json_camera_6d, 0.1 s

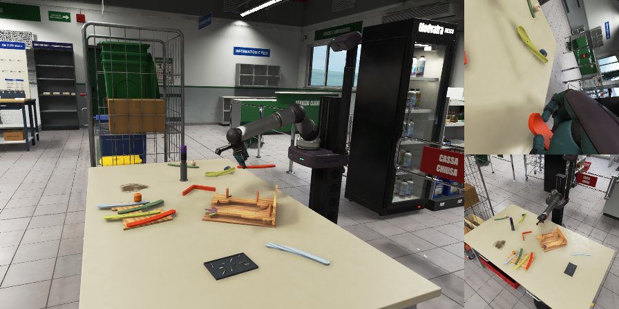R 63 69 1681, 43 85 31, -21 -24 95, 11, tips 18 28 107, 19 64 108, 6 45 63, -10 43 56, -22 42 51. Base. Camera 573, 3 -98 -22
{"arm": {"position": [0.063, 0.069, 1.681], "rotation": [-0.877, 0.474, -0.077, -0.211, -0.235, 0.949], "gripper": 0.011, "thumb": [0.018, 0.028, 0.107], "index": [0.019, 0.064, 0.108], "middle": [0.006, 0.045, 0.063], "ring": [-0.010, 0.043, 0.056], "little": [-0.022, 0.042, 0.051]}, "base": [0.000, 0.000, 0.000]}

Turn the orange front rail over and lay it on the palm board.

{"arm": {"position": [0.063, 0.069, 1.682], "rotation": [-0.877, 0.474, -0.077, -0.211, -0.235, 0.949], "gripper": 0.000, "thumb": [0.018, 0.041, 0.100], "index": [0.021, 0.051, 0.101], "middle": [0.006, 0.045, 0.063], "ring": [-0.010, 0.043, 0.055], "little": [-0.021, 0.042, 0.051]}, "base": [0.008, 0.054, -0.002]}
